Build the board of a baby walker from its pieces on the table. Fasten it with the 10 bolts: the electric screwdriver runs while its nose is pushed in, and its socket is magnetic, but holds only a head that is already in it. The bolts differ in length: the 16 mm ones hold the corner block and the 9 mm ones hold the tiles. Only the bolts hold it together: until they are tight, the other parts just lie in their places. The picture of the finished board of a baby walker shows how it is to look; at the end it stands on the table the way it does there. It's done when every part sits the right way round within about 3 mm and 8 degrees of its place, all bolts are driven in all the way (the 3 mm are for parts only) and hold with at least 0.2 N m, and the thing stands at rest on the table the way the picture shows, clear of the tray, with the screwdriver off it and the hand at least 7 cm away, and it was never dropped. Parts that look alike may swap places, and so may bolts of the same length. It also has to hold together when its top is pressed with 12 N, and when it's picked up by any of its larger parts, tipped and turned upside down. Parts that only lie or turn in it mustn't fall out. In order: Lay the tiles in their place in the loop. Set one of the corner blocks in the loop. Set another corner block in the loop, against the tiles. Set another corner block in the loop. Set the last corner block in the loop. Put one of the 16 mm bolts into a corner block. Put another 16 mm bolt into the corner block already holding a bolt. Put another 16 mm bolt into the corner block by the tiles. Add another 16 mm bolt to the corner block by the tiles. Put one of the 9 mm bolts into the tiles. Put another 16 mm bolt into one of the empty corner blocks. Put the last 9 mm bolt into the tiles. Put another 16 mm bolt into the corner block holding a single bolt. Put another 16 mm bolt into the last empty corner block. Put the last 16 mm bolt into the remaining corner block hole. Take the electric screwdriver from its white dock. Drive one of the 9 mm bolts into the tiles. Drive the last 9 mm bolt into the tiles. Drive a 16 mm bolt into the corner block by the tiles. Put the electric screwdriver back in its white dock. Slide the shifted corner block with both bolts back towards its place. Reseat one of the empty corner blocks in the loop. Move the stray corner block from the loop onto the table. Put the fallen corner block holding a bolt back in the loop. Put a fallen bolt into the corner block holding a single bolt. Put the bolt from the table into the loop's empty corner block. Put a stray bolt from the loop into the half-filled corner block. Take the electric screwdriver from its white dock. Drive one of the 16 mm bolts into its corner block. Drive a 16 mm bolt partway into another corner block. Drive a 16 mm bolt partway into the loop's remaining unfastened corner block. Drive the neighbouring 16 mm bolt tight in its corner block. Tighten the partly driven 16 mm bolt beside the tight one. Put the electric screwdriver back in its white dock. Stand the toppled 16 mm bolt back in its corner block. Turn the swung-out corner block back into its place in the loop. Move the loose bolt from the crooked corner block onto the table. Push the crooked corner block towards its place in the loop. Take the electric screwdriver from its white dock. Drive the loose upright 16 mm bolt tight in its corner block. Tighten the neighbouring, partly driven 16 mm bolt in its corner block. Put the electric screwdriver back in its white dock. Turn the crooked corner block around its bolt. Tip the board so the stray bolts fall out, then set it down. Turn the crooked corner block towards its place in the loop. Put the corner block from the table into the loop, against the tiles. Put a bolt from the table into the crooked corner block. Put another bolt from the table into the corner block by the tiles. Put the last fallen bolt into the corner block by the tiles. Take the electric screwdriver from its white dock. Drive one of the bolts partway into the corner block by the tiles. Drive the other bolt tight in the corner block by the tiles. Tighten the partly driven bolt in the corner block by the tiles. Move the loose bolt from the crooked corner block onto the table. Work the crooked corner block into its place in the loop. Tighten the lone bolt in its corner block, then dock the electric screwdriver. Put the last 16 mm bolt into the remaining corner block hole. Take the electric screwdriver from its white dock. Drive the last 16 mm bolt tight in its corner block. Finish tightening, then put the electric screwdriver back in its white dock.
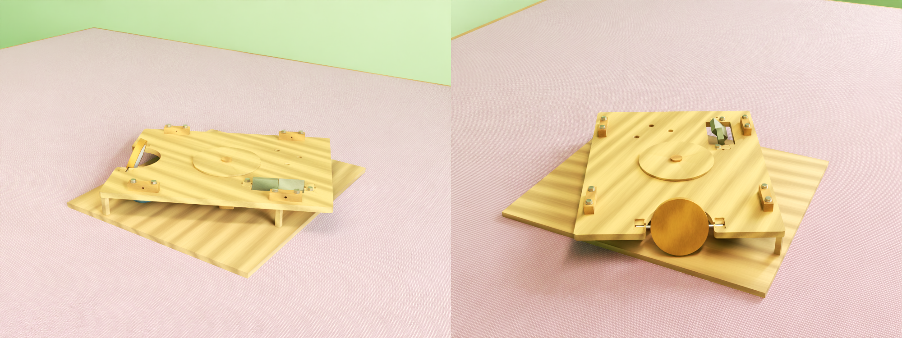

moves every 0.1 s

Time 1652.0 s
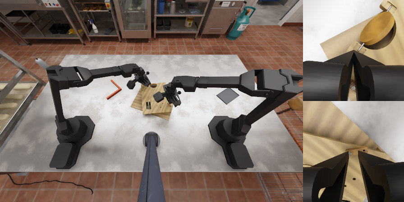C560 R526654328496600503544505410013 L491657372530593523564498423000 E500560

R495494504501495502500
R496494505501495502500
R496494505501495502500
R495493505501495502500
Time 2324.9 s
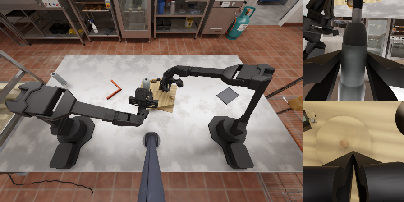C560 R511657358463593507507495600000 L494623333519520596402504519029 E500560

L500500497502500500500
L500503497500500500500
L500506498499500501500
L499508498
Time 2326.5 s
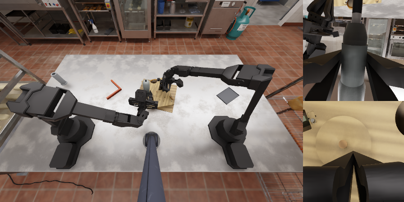C560 R511657358463593507507495600000 L494624333520520596402504519029 E500560

hold
hold
L498507501
hold
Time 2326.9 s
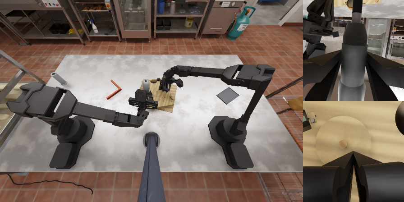C560 R511657358463593507507495600000 L493624333519520596402504519029 E500560

L498507500
hold
hold
hold
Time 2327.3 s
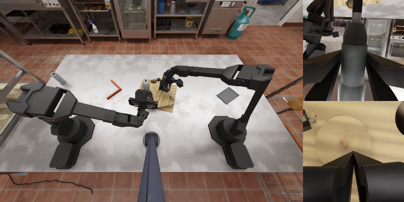C560 R511657358463593507507495600000 L493624333519520596402504519029 E500560

hold
hold
L498504500
L499493501499499499500
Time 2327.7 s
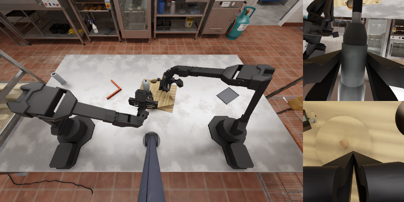C560 R511657358463593507507495600000 L493624333519520596402504519029 E500560

L500483501500499497500
L501479501501499496500
L501478501501500495500
L501479501
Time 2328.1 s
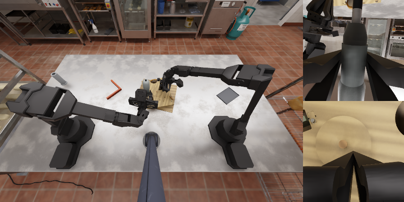C560 R511657358463593507507495600000 L493624333519520596402504519029 E500560

hold
hold
hold
hold
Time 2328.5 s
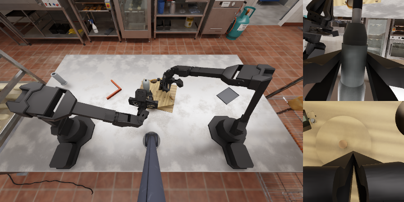C560 R511657358463593507507495600000 L493624333519520596402504519029 E500560

hold
hold
hold
L501478500
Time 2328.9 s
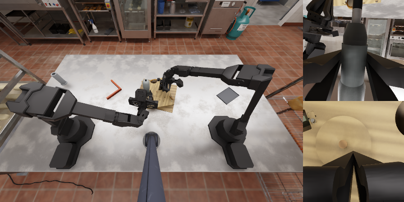C560 R511657358463593507507495600000 L493624333519520596402504519029 E500560

L501475500502500494500
L501472501
L502468501502500493500
L502465501
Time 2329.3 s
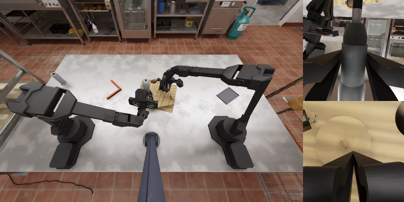C560 R511657358463593507507495600000 L494623333519520596402504519029 E500560

L501462501
L500462501
L500466501501500495500
L500467500
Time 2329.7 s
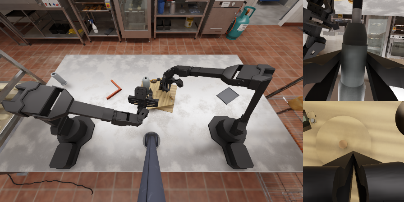C560 R511657358463593507507495600000 L494619333519520596402504519029 E500560

L499466500
L499465500
hold
hold
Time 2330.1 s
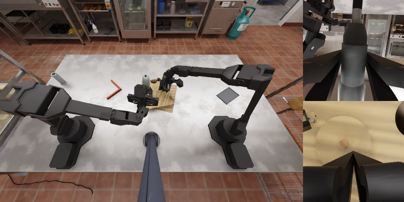C560 R511657358463593507507495600000 L494616333519520596402504519029 E500560

hold
hold
hold
hold
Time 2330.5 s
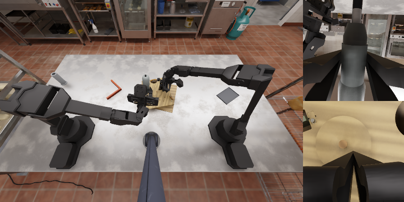C560 R511657358463593507507495600000 L494616333519520596402504519029 E500560

hold
hold
hold
hold
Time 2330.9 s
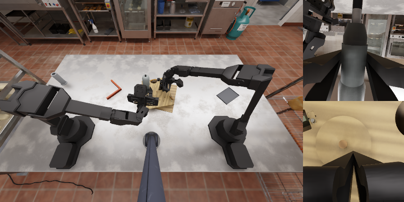C560 R511657358463593507507495600000 L494616333519520596402504519029 E500560

hold
hold
hold
hold
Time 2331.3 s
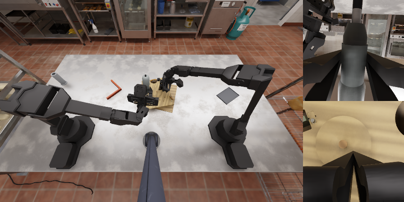C560 R511657358463593507507495600000 L494616333519520596402504519029 E500560

hold
hold
hold
hold
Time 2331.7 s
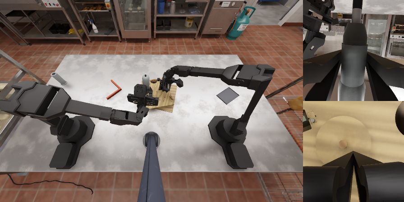C560 R511657358463593507507495600000 L494615333519520596402504519029 E500560

hold
hold
hold
hold
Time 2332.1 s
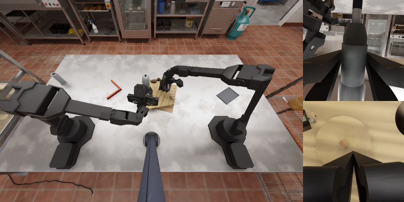C560 R511657358463593507507495600000 L494615333519520596402504519029 E500560

hold
hold
hold
hold
